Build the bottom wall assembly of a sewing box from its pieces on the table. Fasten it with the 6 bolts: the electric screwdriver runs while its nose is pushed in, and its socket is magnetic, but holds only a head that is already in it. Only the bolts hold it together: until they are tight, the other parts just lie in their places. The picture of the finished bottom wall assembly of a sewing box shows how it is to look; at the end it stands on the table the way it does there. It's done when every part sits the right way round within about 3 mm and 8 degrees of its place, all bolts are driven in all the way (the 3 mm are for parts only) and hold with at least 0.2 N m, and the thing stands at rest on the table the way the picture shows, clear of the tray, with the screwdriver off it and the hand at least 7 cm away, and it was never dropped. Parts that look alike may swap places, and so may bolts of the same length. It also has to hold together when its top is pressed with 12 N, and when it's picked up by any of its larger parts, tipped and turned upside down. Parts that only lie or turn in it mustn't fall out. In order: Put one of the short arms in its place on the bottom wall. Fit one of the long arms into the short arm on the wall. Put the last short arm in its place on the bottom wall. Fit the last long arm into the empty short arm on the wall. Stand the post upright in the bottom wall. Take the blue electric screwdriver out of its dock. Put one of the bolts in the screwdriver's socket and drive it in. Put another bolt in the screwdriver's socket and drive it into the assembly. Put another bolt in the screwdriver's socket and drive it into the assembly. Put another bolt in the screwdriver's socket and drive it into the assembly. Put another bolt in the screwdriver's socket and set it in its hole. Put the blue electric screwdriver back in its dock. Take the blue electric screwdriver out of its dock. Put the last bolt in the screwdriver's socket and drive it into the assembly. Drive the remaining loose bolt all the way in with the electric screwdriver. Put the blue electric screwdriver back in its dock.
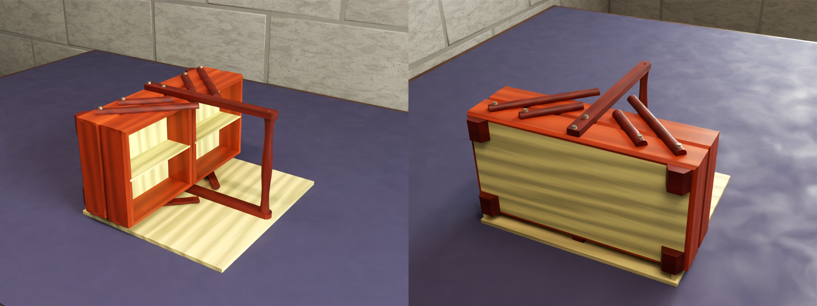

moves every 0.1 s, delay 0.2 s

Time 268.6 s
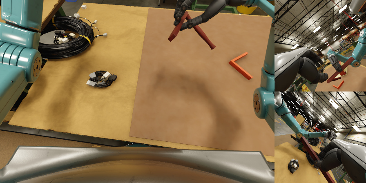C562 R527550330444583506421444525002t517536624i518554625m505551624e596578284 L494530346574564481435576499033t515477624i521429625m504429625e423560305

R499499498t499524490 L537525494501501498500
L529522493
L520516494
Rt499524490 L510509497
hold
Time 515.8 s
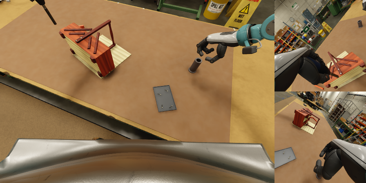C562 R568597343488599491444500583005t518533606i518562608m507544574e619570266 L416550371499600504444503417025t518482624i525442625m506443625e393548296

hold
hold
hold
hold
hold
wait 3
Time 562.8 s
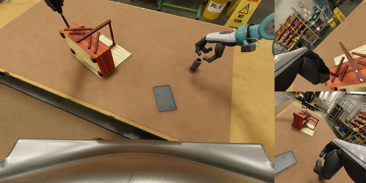C562 R567596343484598490445499583004t518533607i518561608m506543574e616574267 L410572397496600504468502405025t518482624i525441625m506443625e406544305

hold
hold
hold
hold
hold
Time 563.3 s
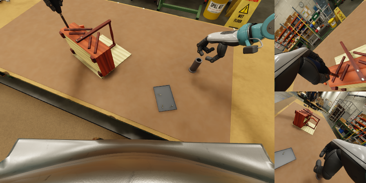C562 R568596343488599492443500582004t518533607i518561608m506543574e617573266 L409572398496600504468503405025t518482624i525441625m506443625e406543305

hold
hold
hold
hold
hold
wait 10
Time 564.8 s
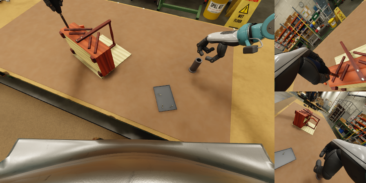C562 R568596343488599492443500582004t518533607i518561608m506543574e617573267 L409572398496600504468503405025t518482624i525441625m506443625e406543305

hold
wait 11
Lt501486497
hold
hold
Lt500486498
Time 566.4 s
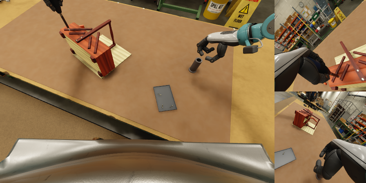C562 R568596343488599492443500582004t518533607i518561608m506543574e617573267 L409572398496600504468503405025t518482624i525441625m506443625e406543305

L500499499
L500501498
L501503497
L501504497500500501500
L501503498
L500502499
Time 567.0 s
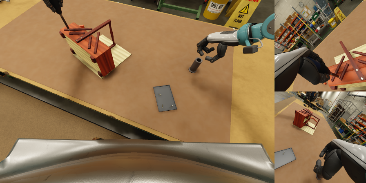C562 R568596343488599492443500582004t518533607i518561608m506543574e617573267 L410573397496600504468503405025t519482624i525441625m506443625e405545304

L500501499
hold
L500500500
L500500500
hold
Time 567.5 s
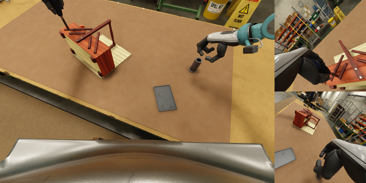C562 R568596343488599492443500582004t518533607i518561608m506543574e617573267 L410575397495600504468502405025t519482624i525441625m506443625e405546304

L500501500
L500502500t499486498
L500503500
L500503500
L500503499
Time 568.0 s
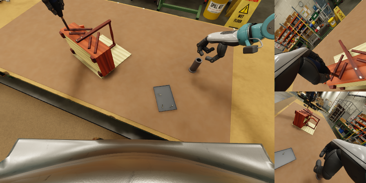C562 R568596343488599492443500582004t518533607i518561608m506543574e617573267 L409576397495600504468502405025t518482624i525441625m506443625e405546304

L501502499
L500502500
L500499500
hold
hold
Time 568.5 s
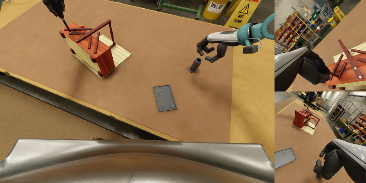C562 R568596343488599492443500582004t518533607i518561608m506543574e617573267 L410577397496600504468502405025t518482625i525441625m506443625e404547304

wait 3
L500498500
L500497500
L500497500
hold
hold
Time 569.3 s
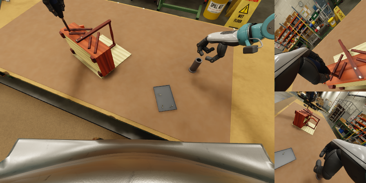C562 R568596343488599492443500582004t518533607i518561608m506543574e617573266 L410577397495600504468502405025t518482625i525441625m506443625e404547303

hold
hold
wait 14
L500500500t500478495i498510496m500512493
L500503500t501474494i497511496m500513493
L500505499t501471492i497515495m499517491
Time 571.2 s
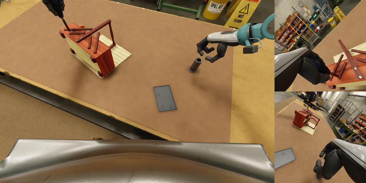C562 R568596343488599492443500582004t518533607i518561608m506543574e617573267 L409577397495600504468502405025t518482625i525441625m506443625e404547304

L500506499m498518491
L500509500
L500511500t501471492i496513495m497519490
L500512499t501470492i496513496
L500513499499501500500m497518490
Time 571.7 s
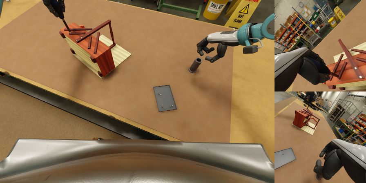C562 R568596343488599492443500582004t518533607i518561608m506543574e617573267 L409578397495600505468503405024t518482624i526443625m508444625e404548303

L499515500i497513495m499516491
L499516500
L498517500t500469491i496515494m500514493
L498517500
L498517500
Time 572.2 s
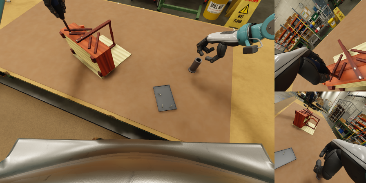C562 R568596343488599492443500582004t518533607i518561608m506543574e616573267 L410578397496600505467504406023t518482624i525443625m503446625e404548304

L498518500
hold
L498518499
hold
hold
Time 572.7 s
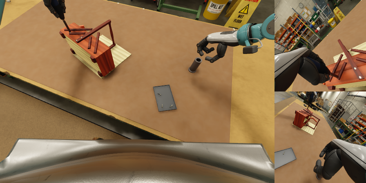C562 R568596343488599492443500582004t518533607i518561608m506543574e616573267 L410579398495600506467504406023t517482624i524443626m505445625e404549304

L498519500
L498519500498501500500
hold
hold
L498518499
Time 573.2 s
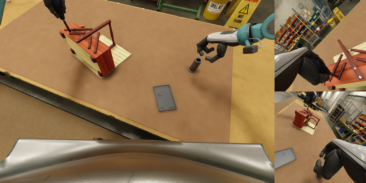C562 R568596343488599492443500582004t518533607i518561608m506543574e616573267 L410579398496600506467504406023t517482624i524443626m505445625e404549304

hold
L498518499
L498519499
hold
hold
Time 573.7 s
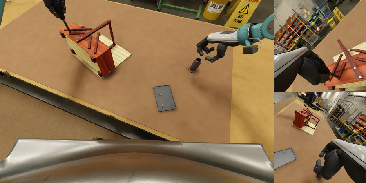C562 R568596343488599492443500582004t518533607i518561608m506543574e616573267 L410579398496600506466504406023t517482624i524443626m505445625e404549304

hold
L498519500
hold
hold
L498519499
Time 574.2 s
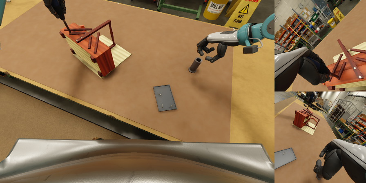C562 R568596343488599492443500582004t518533607i518561608m506543574e616573267 L410579398496600506467504406023t517482624i524443626m505445625e404549304

L498519499498501500500
hold
hold
hold
L498519499
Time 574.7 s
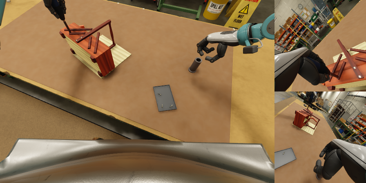C562 R568596343488599492443500582004t518533607i518561608m506543574e616573267 L410579398496600506466504406023t518482624i524443626m505445625e404549304

hold
hold
L498519500
hold
L498519499
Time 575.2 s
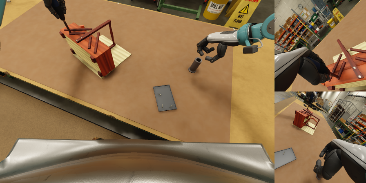C562 R568596343488599492443500582004t518533607i518561608m506543574e616573267 L410580398496600506466504406023t518482624i524443626m505445625e404549304

hold
L498519499
hold
hold
L498520499498501500500
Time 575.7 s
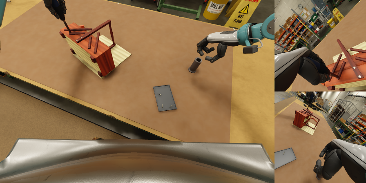C562 R568596343488599492443500582004t518533607i518561608m506543574e616573267 L410580398496600506466504406023t517482624i524443626m505445625e404549304

hold
L499501502500500500500
hold
hold
hold
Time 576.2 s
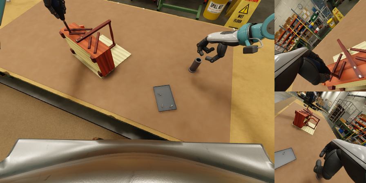C562 R568596343488599492443500582004t518533607i518561608m506543574e617573267 L410579397495600506466504406023t519483624i524443626m505446625e405549304

L500504501500500500500
hold
hold
hold
hold
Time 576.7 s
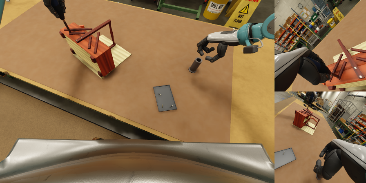C562 R568596343488599492443500582004t518533607i518561608m506543574e617573267 L410579398495600505466503406023t520483624i524443626m505446625e405548304

Lt498470492i497514494m500512493
L500501500t497473494i497513495m500511494
L499498500t497475494i497512495m500510494
L499497501t497476495i497511496m500510495
L500496501t497478496i498511496
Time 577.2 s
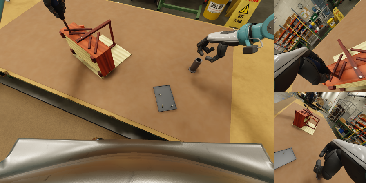C562 R568596343488599492443500582004t518533607i518561608m506543574e617573267 L410579397495600505466503406024t519483624i524443626m506445626e405548304

L501493500
L501490500t497479496i498510496
L500486500m499510494
L500488499
L500487499t499479496
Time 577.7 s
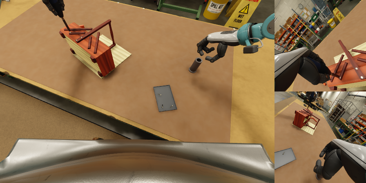C562 R568596343488599492443500582004t518533607i518561608m506543574e617573267 L410576398495600506466504406024t518483625i525443626m507445626e405547304

L500487500t499480496
L500490500
L501494500
hold
Lt500480496
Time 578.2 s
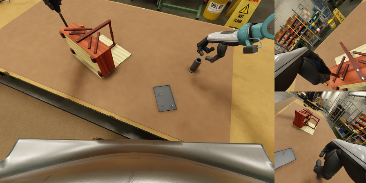C562 R568596343488599492443500582004t518533607i518561608m506543574e617573267 L409570397495600506466504406024t518483624i525443626m507444626e405544305

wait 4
Li498509497
Lt500480496
hold
Lm499511494
hold
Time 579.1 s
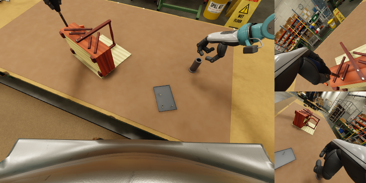C562 R568596343488599492443500582004t518533607i518561608m506543574e617573267 L410570397495600505466504406024t519483624i525442626m507444626e405543305

Lt500480496
hold
hold
Lt500480496
hold
hold
hold
Lt501480496
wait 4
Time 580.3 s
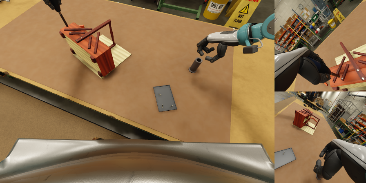C562 R568596343488599492443500582004t518533607i518561608m506543574e617573267 L410570397495600505466504406024t520483624i525442626m507445626e405543305

hold
hold
hold
hold
hold
hold
hold
hold
hold
hold
Lm498512494
hold
Lm499511494
Lm500510494
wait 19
Lt500480496
hold
hold
hold
Lm500511494
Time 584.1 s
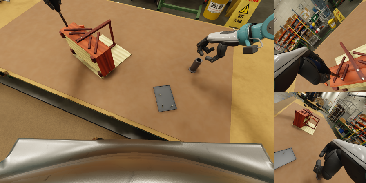C562 R568596343488599492443500582004t518533607i518561608m506543574e617573267 L410570397495600505466504406024t520483624i525442626m506445626e405543305

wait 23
Lm499512493
hold
hold
hold
hold
hold
hold
hold
Li497508497
hold
hold
hold
hold
hold
hold
hold
hold
hold
hold
hold
Li499508497
hold
hold
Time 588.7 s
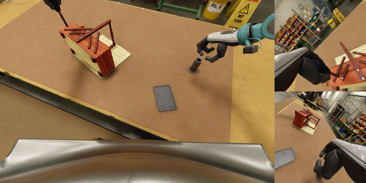C562 R568596343488599492443500582004t518533607i518561608m506543574e617573267 L410570397495600505466504406024t520483624i524442626m506445626e405543305

hold
hold
hold
hold
Li498508498
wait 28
R498502499500498500500 L503498498500502500500
R495505496500496501500 L509497496500505500500
R491510493499492501500 L517496493500510500500
R486514490499488501500 L526494490500514500500
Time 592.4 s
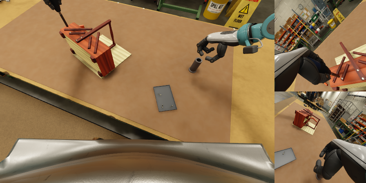C562 R568596343488599492443500582004t518533607i518561608m506543574e617573267 L410570397495600506465504406024t520483624i525442626m506445626e405543305

R483518488498486501500 L532494488500517501500
R482519488498487501500 L536495487500518501500
R482519488499488501500 L540495485500517500500
R481520487499488502500 L543496484500516500500
R481520487499489501500 L546497482500515500500
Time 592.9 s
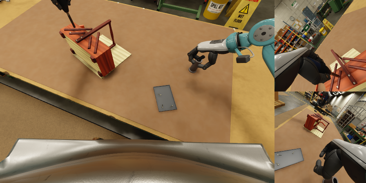C562 R560605337489598487426501567004t518533607i518561608m506543574e614577267 L426568392496600508440504420024t520483624i525442626m506445626e406547304

R481521487499490501500 L549498481500515499500
R481520487499491501500 L550499480499515499500
R482520487498491501500 L550499480499514500500e512505504
R482520487499491500500 L551499480500514500500
R482520487499491500500 L551499481500514500500
